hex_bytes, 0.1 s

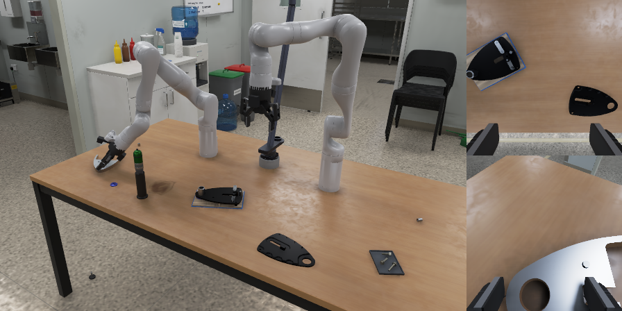R -633 813 1684, -71 71 3, 1 -3 100, 77. L 92 471 1286, 0 100 0, 84 0 -54, 85. Camera 844, 0 42 91, 100 0 0

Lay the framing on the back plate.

8008088028077FF809363800800800800800800000
